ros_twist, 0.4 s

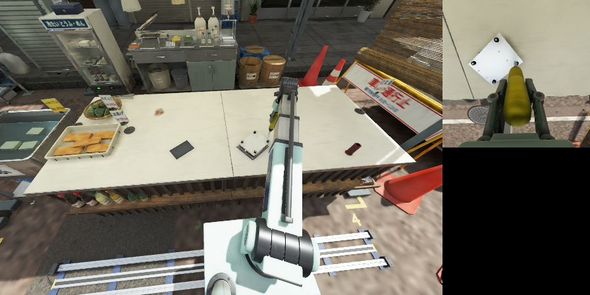R 681 -228 237, 2 0 -100, -1 -100 0, 35. Base. Head -5 52. Camera 30 163 852, 61 -6 -79, -9 -100 0

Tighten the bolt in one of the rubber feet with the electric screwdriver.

twist: {linear: {x: -0.024, y: -0.013, z: -0.010}, angular: {x: 0.02, y: 0.00, z: 0.00}}
gripper: {position: 0.000}
cmd_vel: {linear: {x: 0.000, y: 0.000}, angular: {z: 0.000}}
head: {pan: 0.00, tilt: 0.00}
